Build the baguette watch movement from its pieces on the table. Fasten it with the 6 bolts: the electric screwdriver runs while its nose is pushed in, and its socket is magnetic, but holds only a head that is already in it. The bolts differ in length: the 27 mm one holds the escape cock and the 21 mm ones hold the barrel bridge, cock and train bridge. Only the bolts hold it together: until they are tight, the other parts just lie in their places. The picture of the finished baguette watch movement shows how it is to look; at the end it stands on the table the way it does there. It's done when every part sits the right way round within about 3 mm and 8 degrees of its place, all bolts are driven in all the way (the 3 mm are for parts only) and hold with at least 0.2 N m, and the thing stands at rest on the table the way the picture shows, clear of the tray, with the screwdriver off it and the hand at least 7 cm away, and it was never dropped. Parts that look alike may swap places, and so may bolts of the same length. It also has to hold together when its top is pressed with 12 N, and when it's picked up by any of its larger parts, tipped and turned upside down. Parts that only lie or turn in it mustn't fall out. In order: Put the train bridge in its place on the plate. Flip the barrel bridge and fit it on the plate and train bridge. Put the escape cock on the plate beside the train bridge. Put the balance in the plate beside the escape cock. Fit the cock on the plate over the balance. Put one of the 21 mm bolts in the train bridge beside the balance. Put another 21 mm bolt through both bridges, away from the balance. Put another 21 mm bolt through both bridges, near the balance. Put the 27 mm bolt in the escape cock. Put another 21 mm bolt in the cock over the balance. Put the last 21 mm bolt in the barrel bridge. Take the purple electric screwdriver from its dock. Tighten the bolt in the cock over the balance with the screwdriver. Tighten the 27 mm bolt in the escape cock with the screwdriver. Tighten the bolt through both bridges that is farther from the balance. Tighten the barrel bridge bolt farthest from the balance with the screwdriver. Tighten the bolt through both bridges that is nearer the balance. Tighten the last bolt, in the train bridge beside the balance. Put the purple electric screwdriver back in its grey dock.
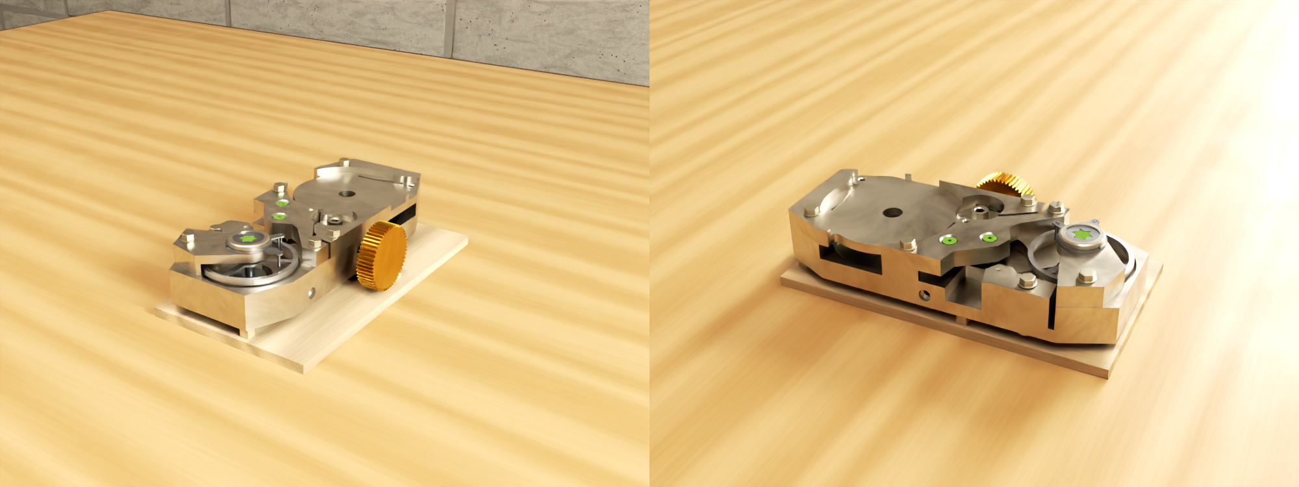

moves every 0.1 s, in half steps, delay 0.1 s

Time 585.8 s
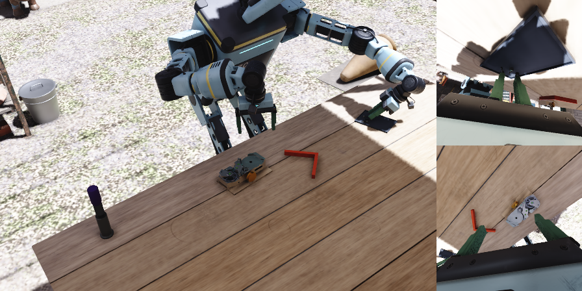C538 R512757594500600500400500493104e441721619 L634815683433573515479500402019e632756740

L500510500
L500510500
L501512498
L501510498
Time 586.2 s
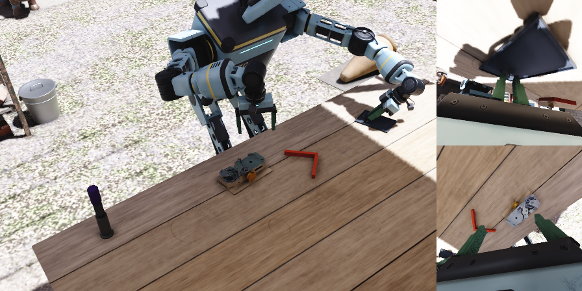C538 R512757594500600500400500493104e441721619 L634818683433573514480500402015e631757739

L500506500
L502506501500500500503
hold
L500504500
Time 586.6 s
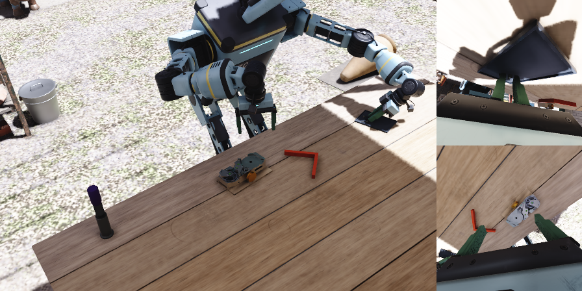C538 R512757594500600500400500493104e441721619 L634819683433573514480500402018e631758738

L500504500500500500496
L500500500
hold
hold
